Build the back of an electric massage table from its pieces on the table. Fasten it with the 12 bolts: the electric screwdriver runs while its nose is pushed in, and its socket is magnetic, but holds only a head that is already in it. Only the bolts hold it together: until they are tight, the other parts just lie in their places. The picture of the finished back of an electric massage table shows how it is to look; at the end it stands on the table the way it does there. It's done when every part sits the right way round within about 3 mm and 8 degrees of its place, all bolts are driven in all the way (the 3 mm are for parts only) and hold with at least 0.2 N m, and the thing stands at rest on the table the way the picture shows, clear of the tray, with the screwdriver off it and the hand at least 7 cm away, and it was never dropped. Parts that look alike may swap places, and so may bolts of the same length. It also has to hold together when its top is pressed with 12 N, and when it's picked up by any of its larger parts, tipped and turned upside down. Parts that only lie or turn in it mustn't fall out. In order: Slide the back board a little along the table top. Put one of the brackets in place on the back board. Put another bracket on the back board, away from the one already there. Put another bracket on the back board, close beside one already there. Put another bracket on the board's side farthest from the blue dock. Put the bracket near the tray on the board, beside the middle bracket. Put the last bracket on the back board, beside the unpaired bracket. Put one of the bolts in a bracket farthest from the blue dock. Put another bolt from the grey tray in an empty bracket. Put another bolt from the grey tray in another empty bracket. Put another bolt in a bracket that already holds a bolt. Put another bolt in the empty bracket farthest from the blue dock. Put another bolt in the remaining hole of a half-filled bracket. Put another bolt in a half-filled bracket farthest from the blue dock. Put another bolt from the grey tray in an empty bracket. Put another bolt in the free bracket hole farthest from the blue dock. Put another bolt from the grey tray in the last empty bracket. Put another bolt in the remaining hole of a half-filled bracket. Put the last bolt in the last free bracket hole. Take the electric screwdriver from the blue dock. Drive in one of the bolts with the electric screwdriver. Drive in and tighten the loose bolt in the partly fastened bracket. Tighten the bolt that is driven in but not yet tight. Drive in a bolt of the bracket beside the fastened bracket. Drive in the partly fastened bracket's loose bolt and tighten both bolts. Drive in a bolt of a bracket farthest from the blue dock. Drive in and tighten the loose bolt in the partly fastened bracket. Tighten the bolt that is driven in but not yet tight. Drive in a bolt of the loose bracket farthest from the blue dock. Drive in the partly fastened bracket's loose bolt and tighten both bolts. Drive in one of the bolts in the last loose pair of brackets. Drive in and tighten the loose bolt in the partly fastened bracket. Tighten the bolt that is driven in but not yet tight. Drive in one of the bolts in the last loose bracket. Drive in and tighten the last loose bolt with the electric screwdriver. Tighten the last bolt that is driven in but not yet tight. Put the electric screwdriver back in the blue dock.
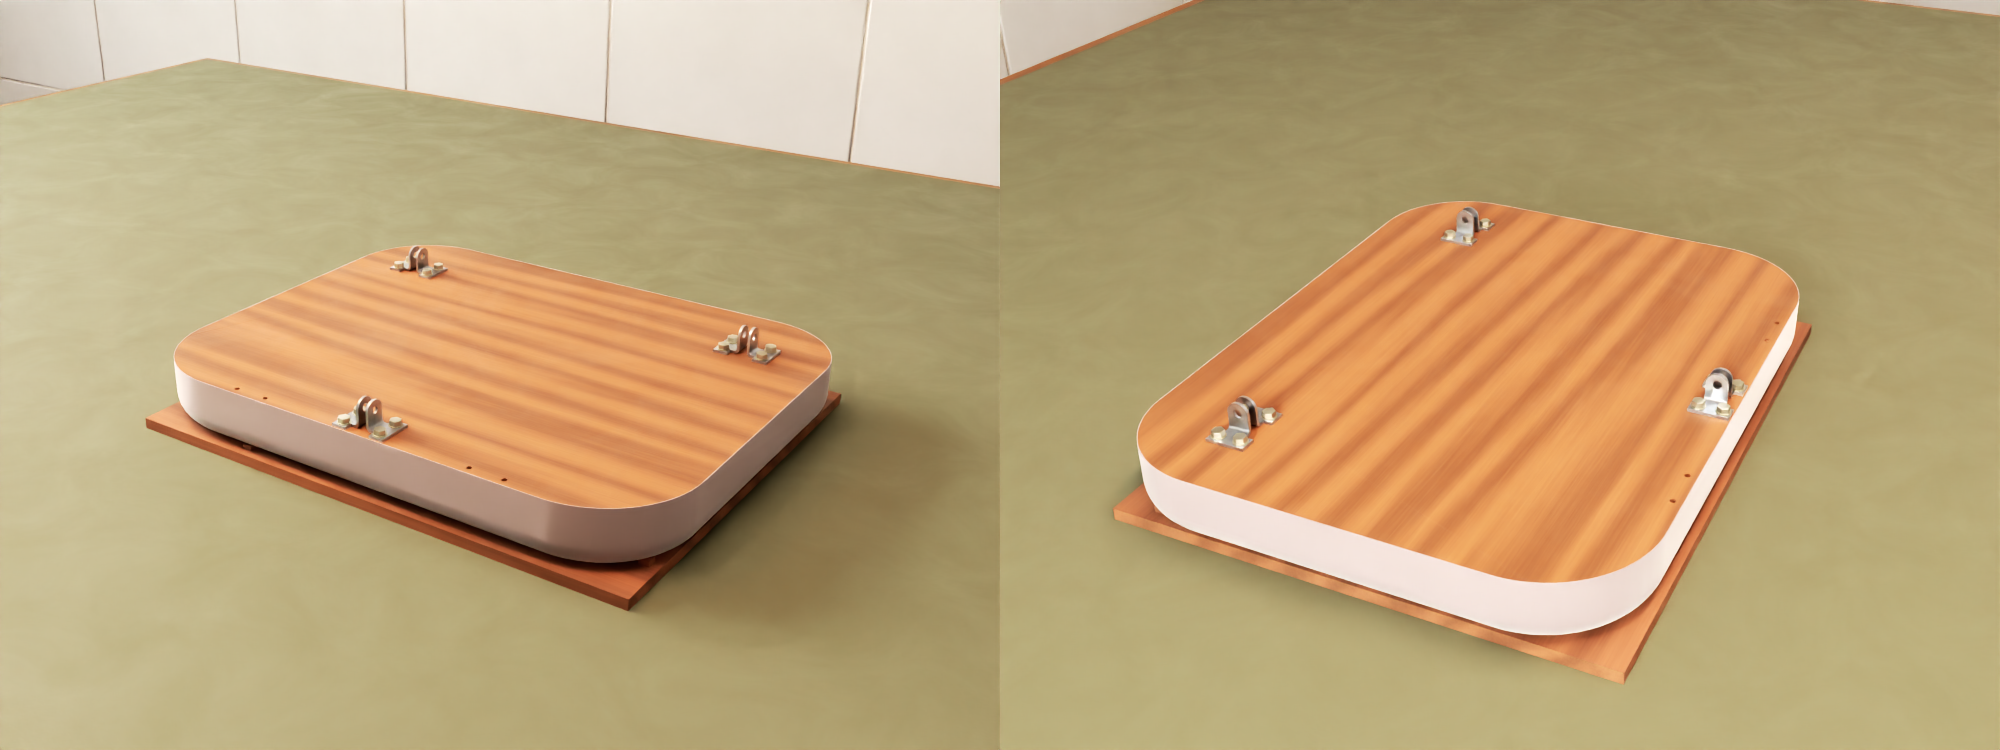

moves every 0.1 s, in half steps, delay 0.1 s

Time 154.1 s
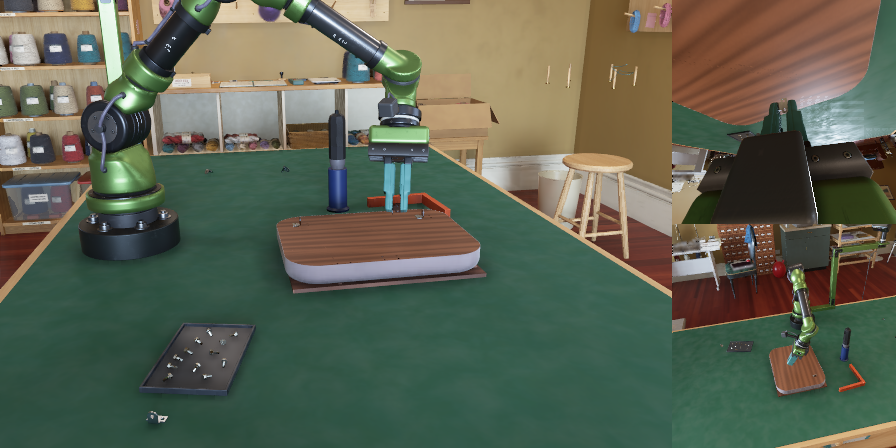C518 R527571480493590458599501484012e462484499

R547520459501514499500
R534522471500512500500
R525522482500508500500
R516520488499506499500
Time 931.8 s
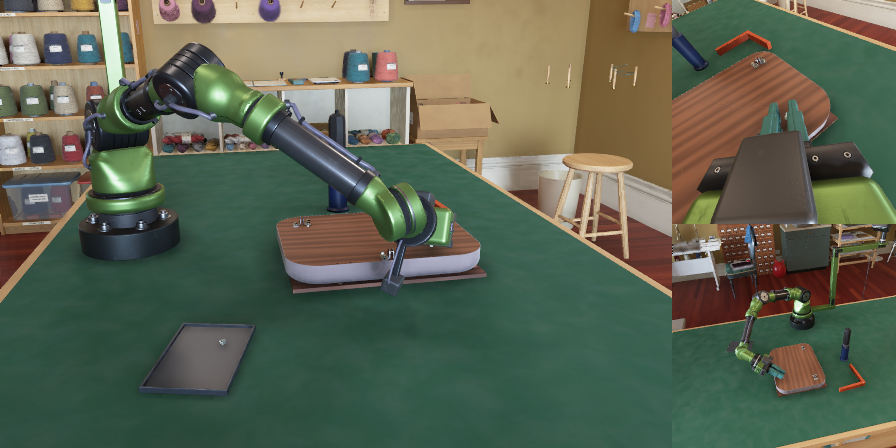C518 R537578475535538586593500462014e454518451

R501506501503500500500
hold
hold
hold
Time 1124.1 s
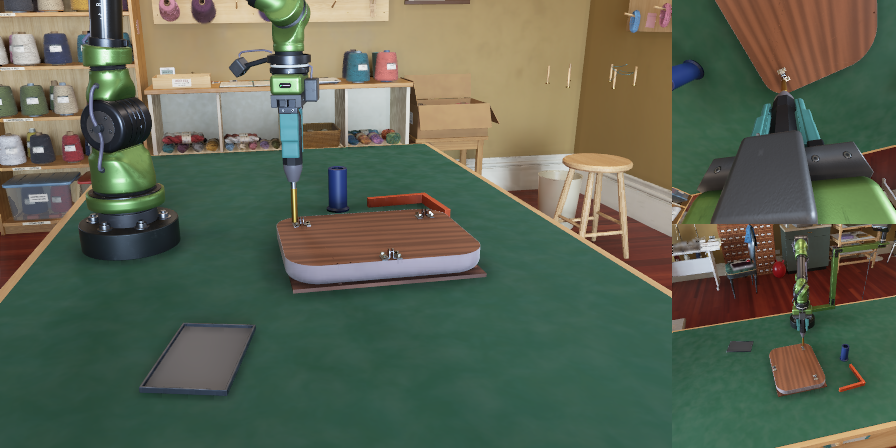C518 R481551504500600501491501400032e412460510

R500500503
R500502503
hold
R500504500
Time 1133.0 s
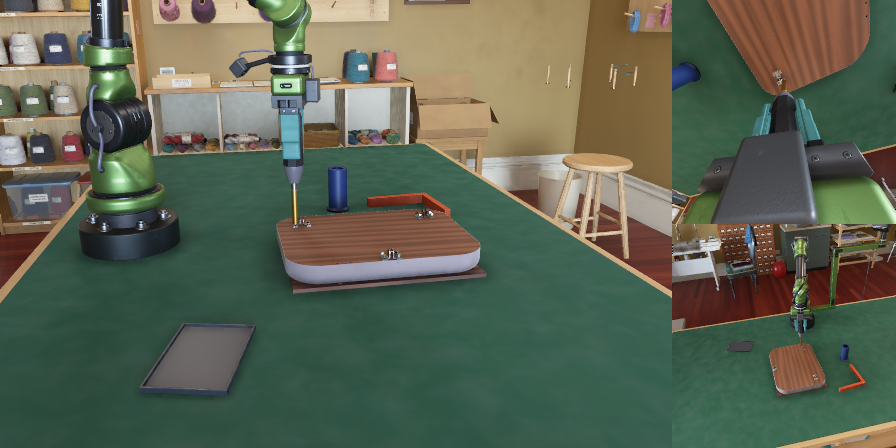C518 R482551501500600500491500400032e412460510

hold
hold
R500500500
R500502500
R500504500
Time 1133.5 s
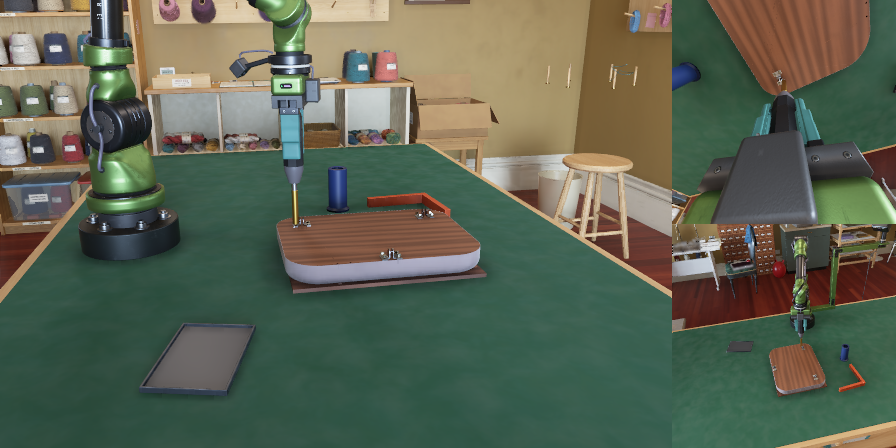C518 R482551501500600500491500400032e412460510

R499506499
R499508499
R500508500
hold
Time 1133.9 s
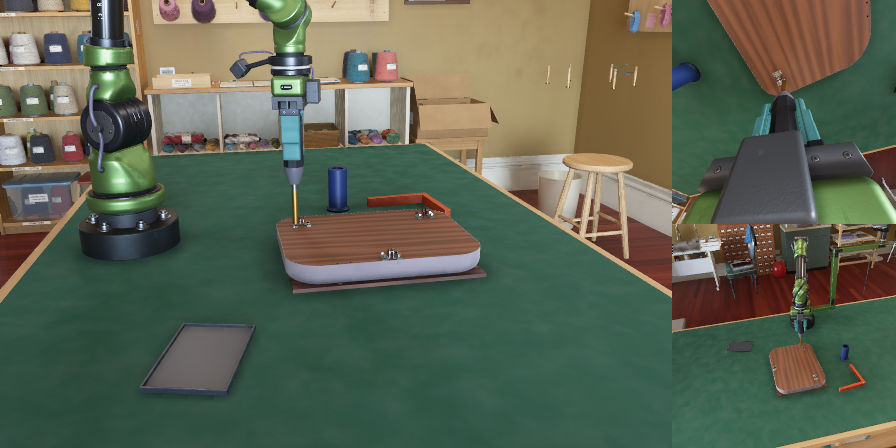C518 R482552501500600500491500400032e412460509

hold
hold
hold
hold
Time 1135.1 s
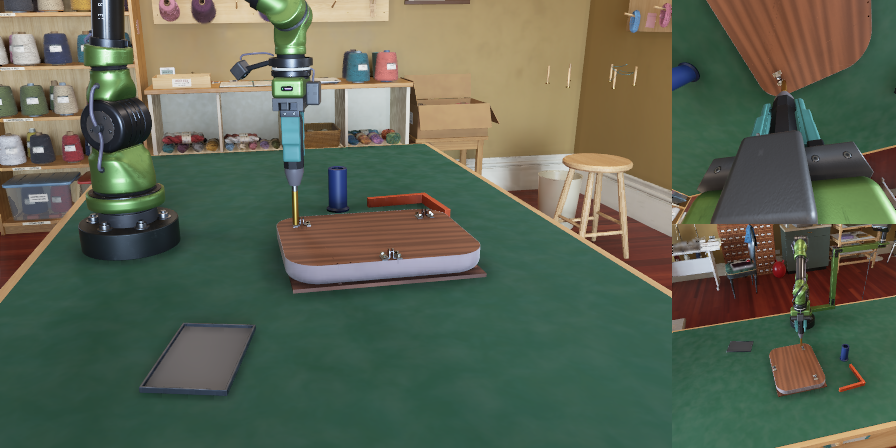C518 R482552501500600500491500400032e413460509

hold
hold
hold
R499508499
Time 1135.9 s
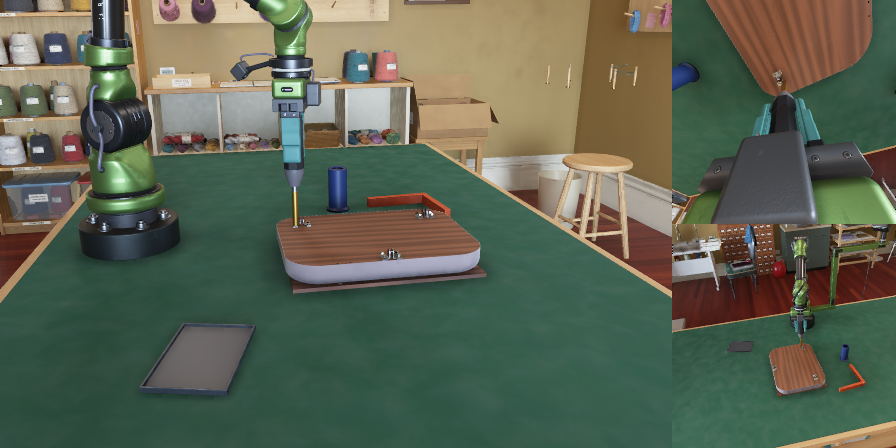C518 R482553501500600500491500400032e413460509

hold
hold
hold
hold
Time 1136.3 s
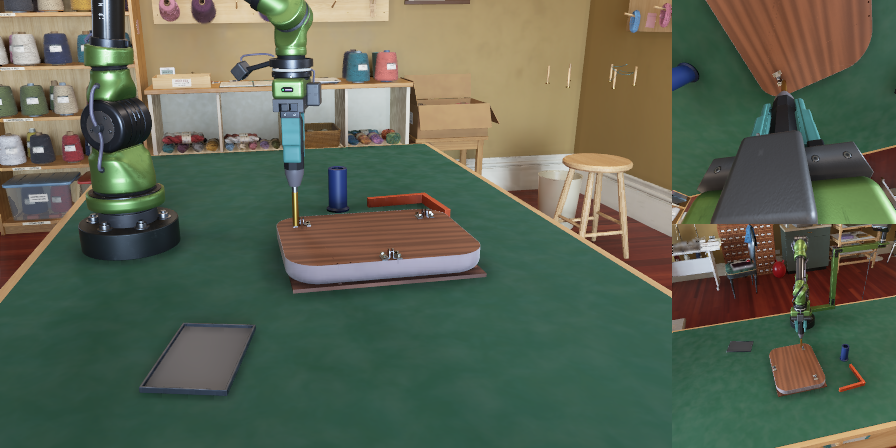C518 R482553501500600500491500400032e413460509

hold
hold
hold
hold
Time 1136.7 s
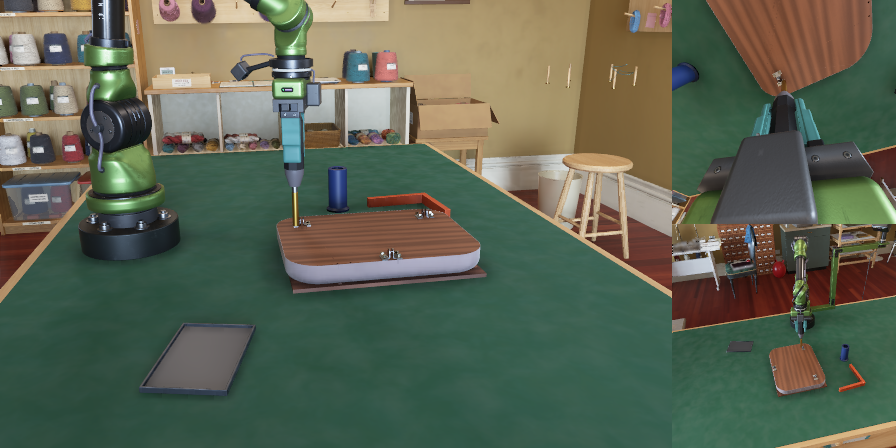C518 R482553501500600500491500400032e413460509

hold
hold
hold
hold
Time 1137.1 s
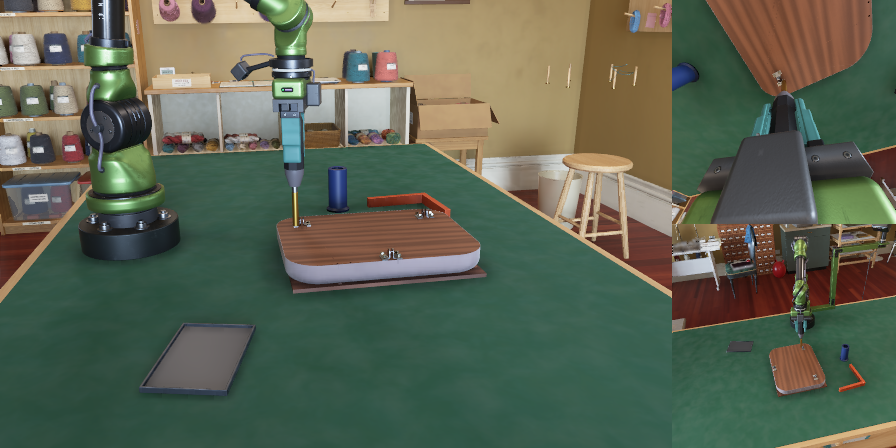C518 R482553501500600500491500400032e413460509

hold
R499504499
R499500499
R499500499
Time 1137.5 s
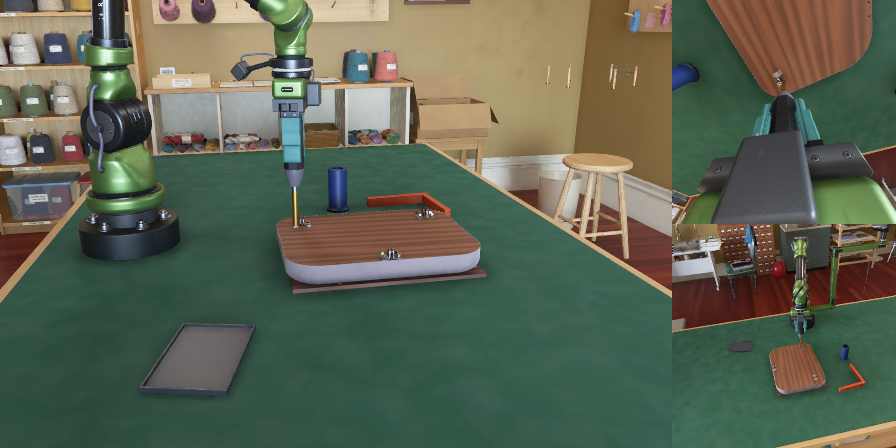C518 R482552501500600500491500400032e413460509

R500500500
R500500500
hold
hold
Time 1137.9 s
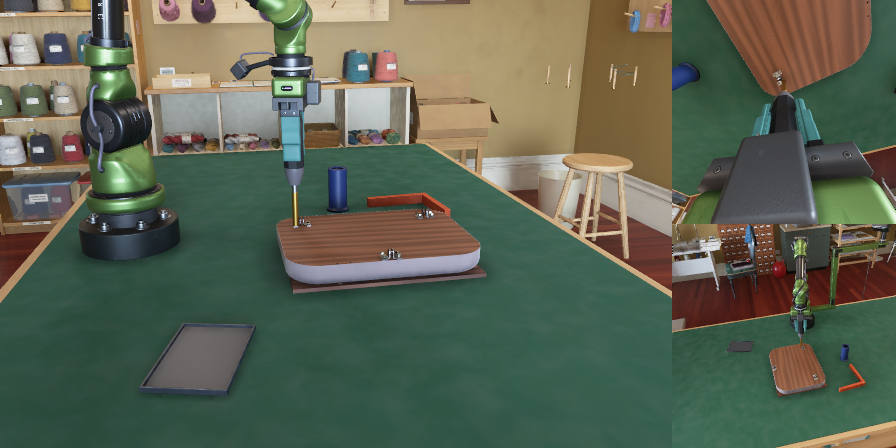C518 R482552501500600500491500400032e413460509

hold
hold
hold
hold
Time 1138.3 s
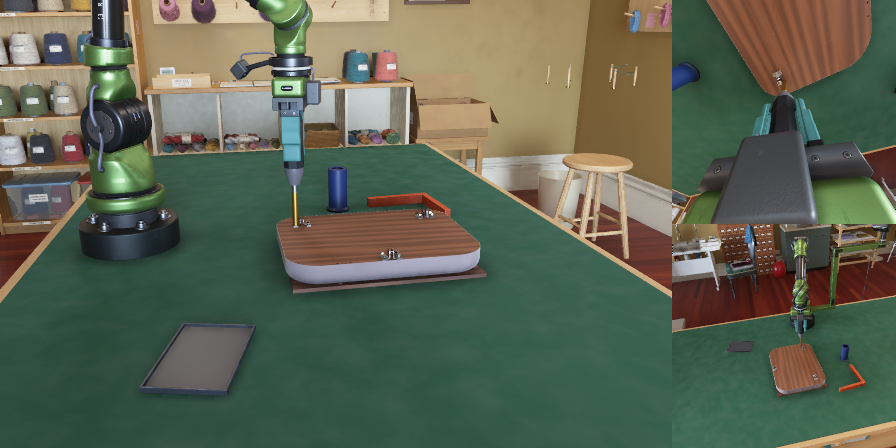C518 R482552501500600500491500400032e413460509

hold
hold
R500498500
R499496501
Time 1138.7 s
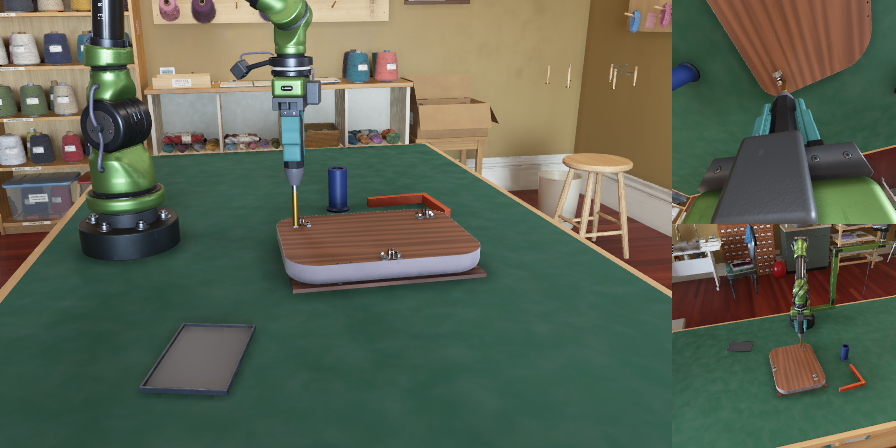C518 R482552501500600500491500400032e413460509

R499492501
R499488501
R499488501
R500492503
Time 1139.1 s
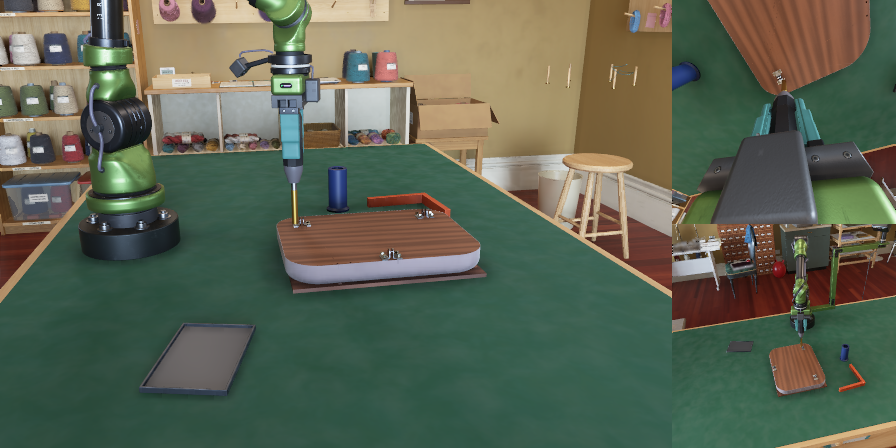C518 R482551502500600500491500400032e412460510

R500496508
R501500511
R499500510
R499500507
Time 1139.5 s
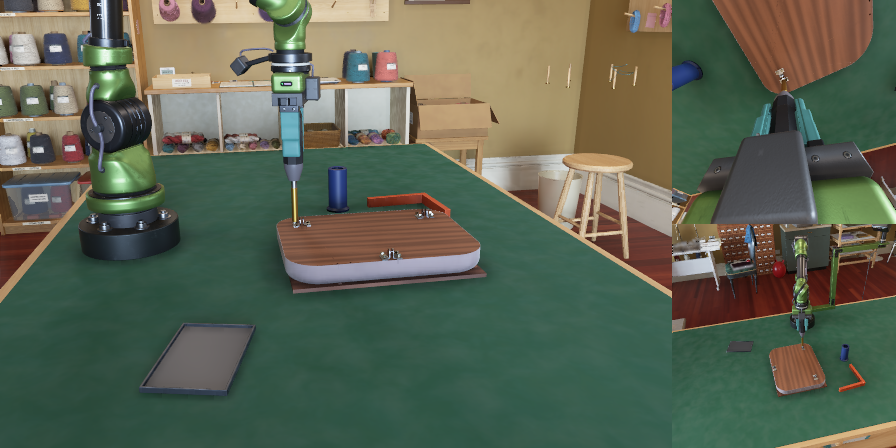C518 R482551503500600500491500400032e412460510

R499498504
hold
hold
R500500500
R500502500
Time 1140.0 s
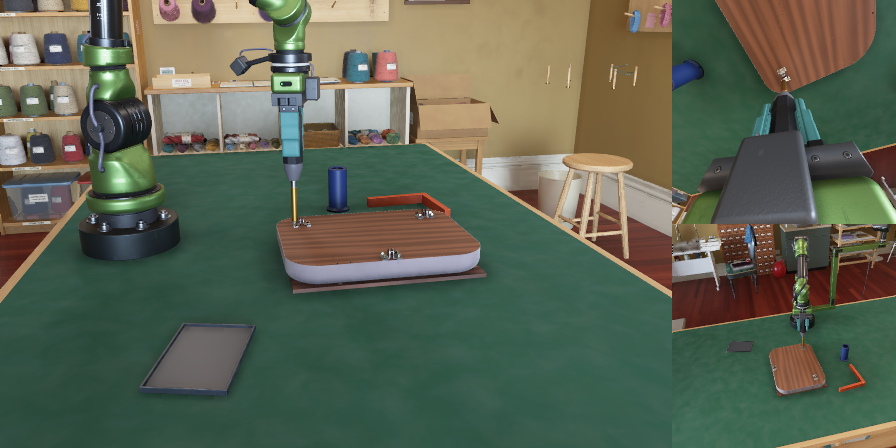C518 R481551504500600500491500400032e411460510

R500502500
R500502500
R500502500
R500504500
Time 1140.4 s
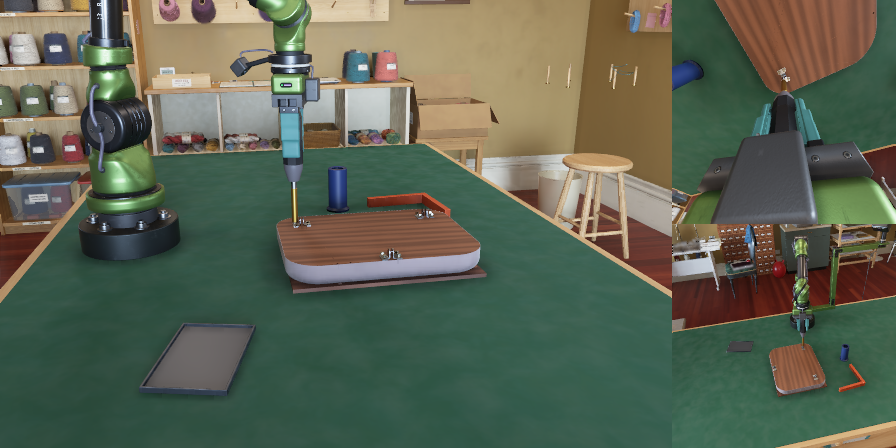C518 R482551504500600500491500400032e412460510

R499506501
R499508501
R499510501
hold
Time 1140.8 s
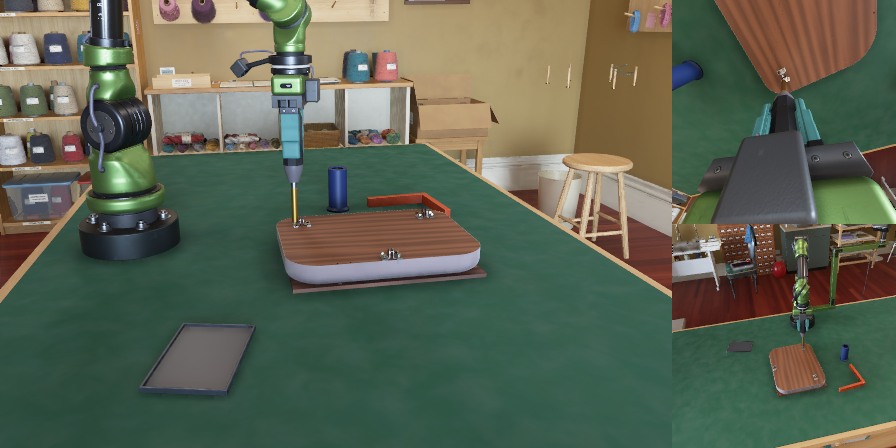C518 R481552504500600500491500400032e412460510

R500510500
hold
hold
hold
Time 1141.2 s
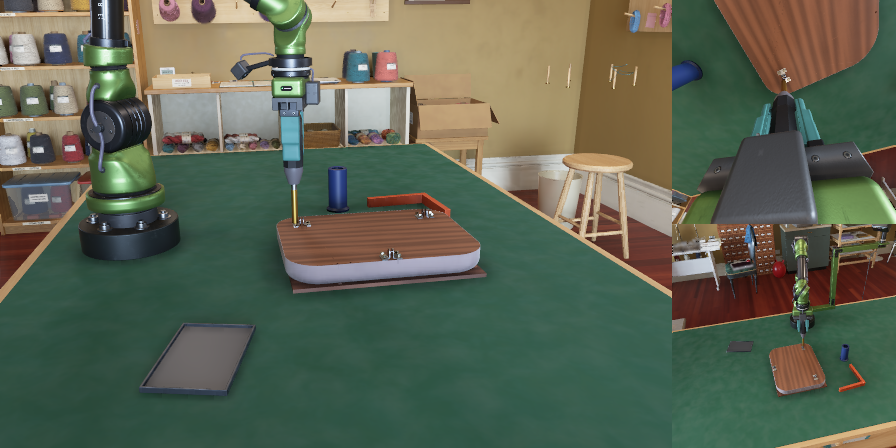C518 R482552504500600500491500400032e412460510

hold
R499506499
hold
hold
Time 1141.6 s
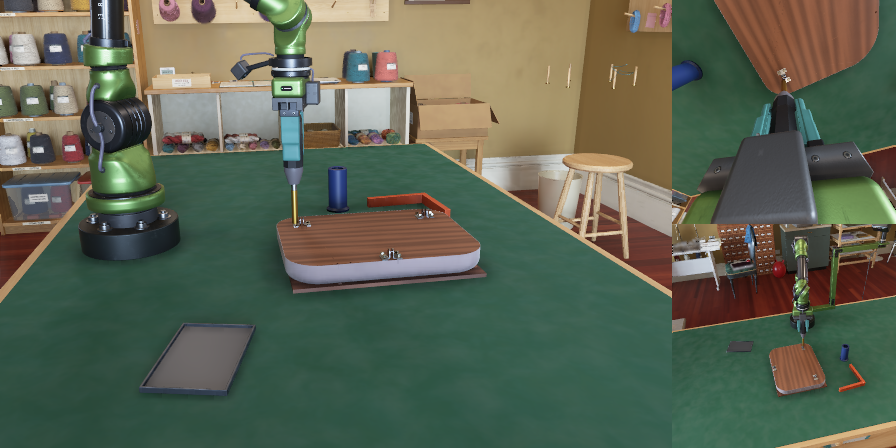C518 R482552504500600500491500400032e412460510

R500504500
hold
hold
hold
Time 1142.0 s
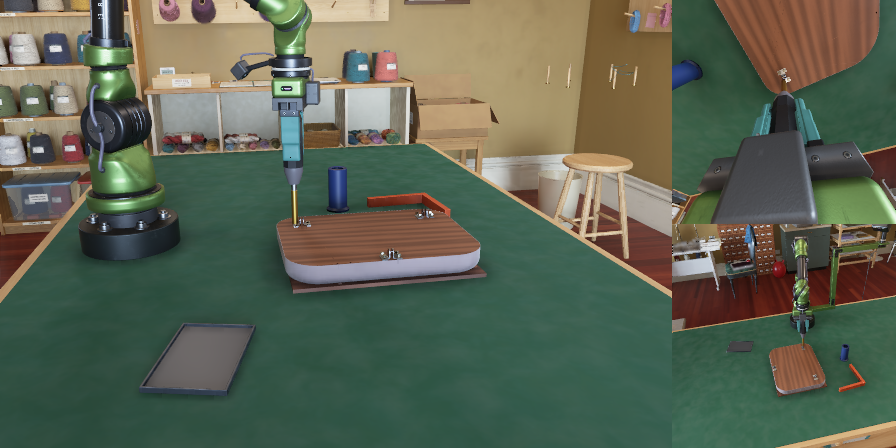C518 R482552504500600500492500400032e412460510

hold
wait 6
R500504500
R500502500
R500500500
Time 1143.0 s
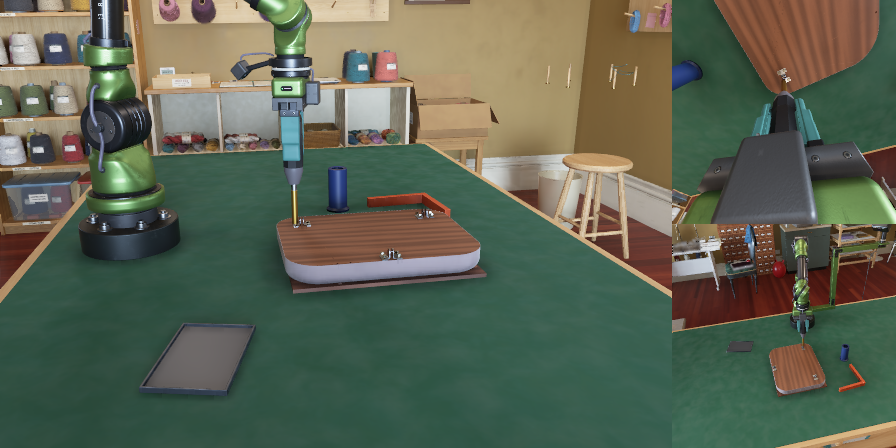C518 R482552504500600500491500400032e412460510

R500498500
hold
hold
hold
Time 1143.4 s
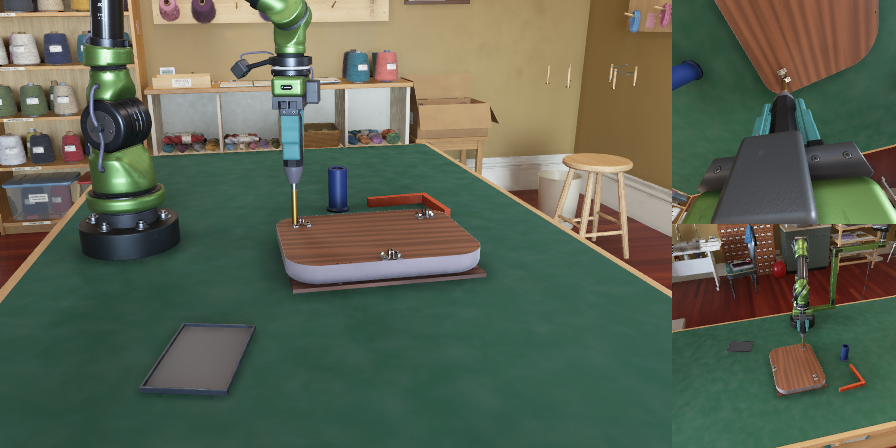C518 R482552504500600500491500400032e412460510

hold
hold
hold
hold
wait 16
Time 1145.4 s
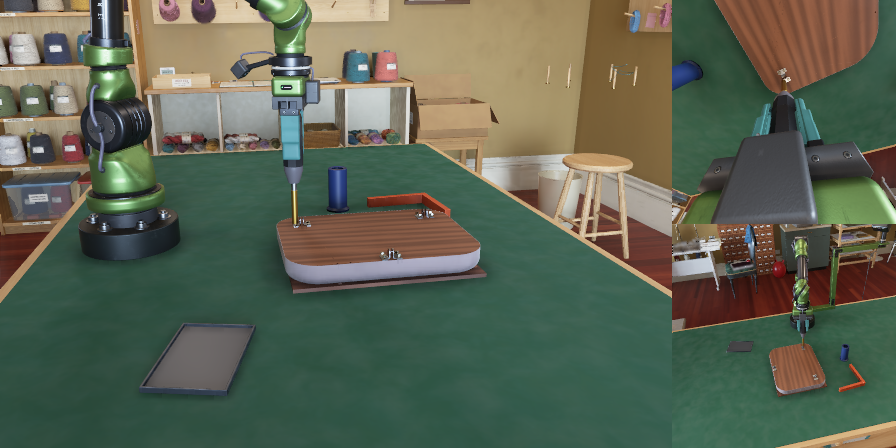C518 R482552504500600500491500400032e412460510

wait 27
R500494500
R500484500
R501470499
R503458497
R514446494
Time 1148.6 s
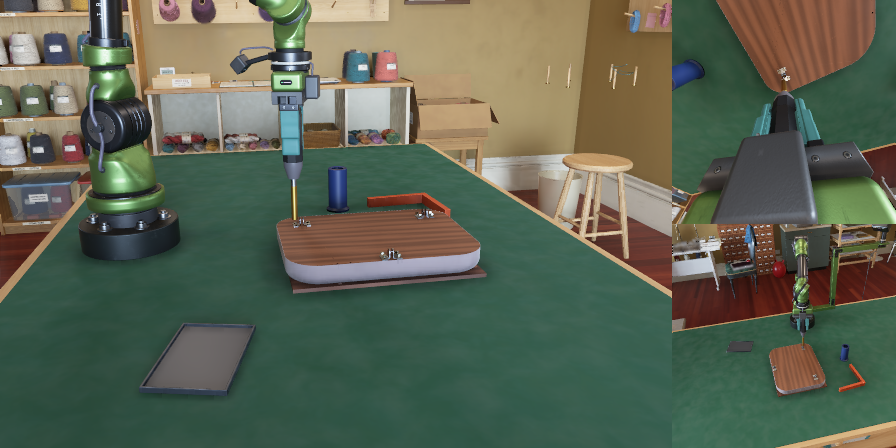C518 R482549504500600500491500400032e411460510

R532434491
R550430480
R563436468
R570446455
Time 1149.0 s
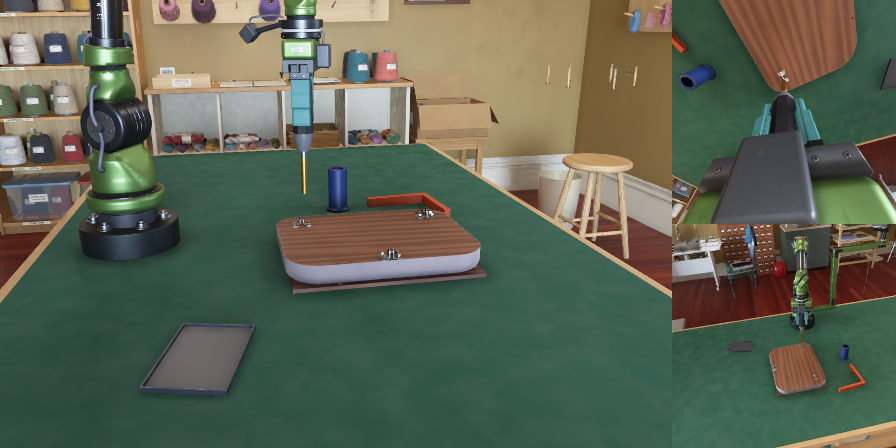C518 R489534501500600500491500400032e416461508

R574458448
R573470440
R572480435
R571494430
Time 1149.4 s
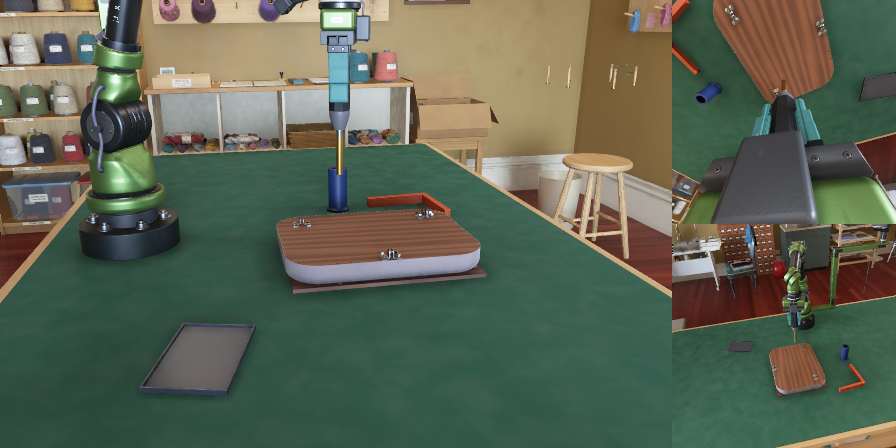C518 R505526489499600500491500400032e431464502

R570508426
R560520430
R545530435
R534536444
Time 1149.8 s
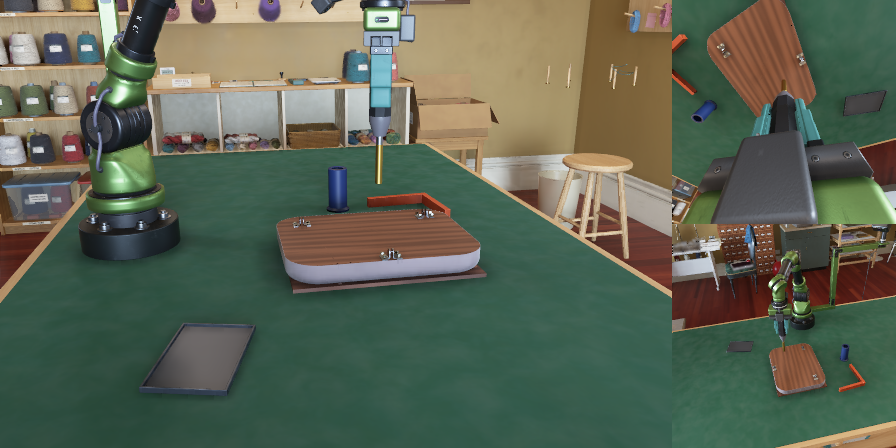C518 R519529474499600500491500400032e445472495

R527540455500500497500
R518538465
R510534474
R503526484
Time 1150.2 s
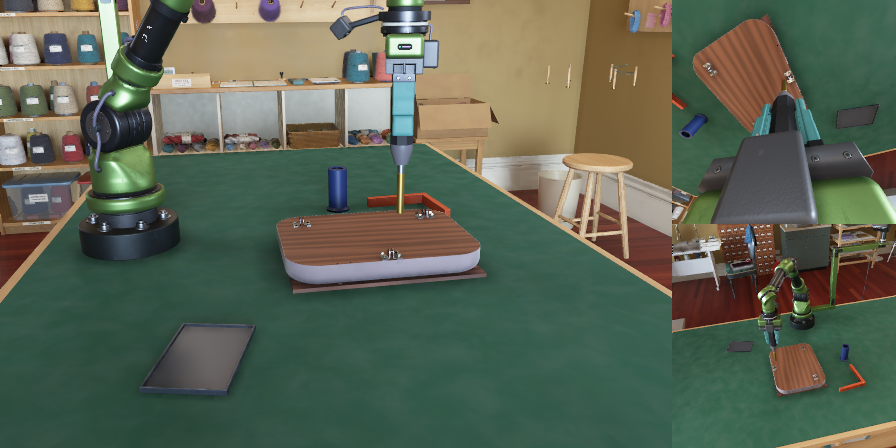C518 R523538465500600500491500400032e450476491

R500520492
R497512497
hold
R500498500
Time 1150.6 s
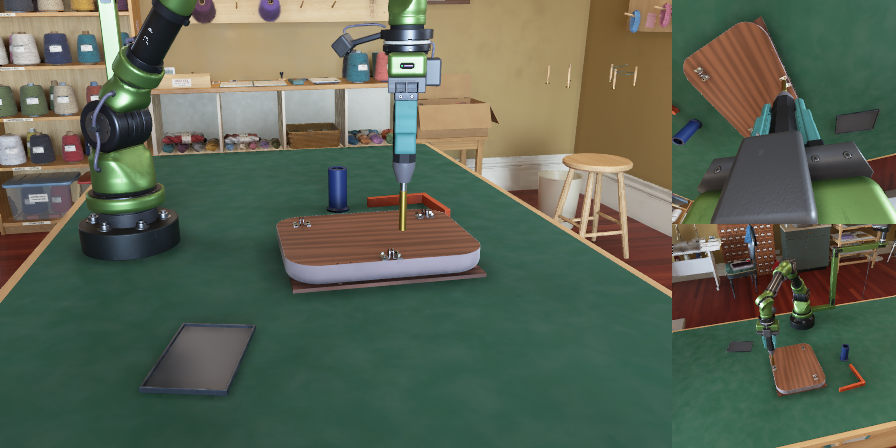C518 R523542463500600500491500400032e450476490

hold
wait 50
R499508499
R496518496
R494524497
